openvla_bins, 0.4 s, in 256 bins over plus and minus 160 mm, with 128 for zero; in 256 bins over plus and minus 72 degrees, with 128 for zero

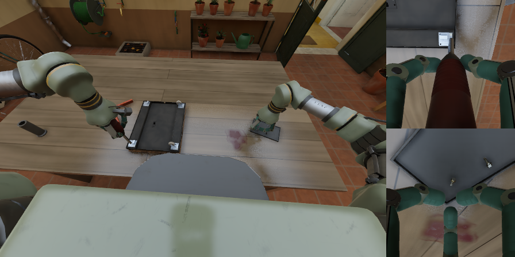R 342 -2 690, -10 57 82, -10 81 -57, 16, tips 0 -16 133, 14 8 133, -14 8 133. L -286 6 493, 1 53 85, 45 75 -48, 25, tips 0 22 145, 15 -12 144, -19 -8 144. Base. Camera 1369, 0 -53 -85

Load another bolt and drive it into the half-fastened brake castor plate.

134 127 124 127 146 152 28 128 128 128 128 128 128 128 128 128 128 128 128 128 128 128 18 128 128 128 128 128 128 128 128 128 128 128 128
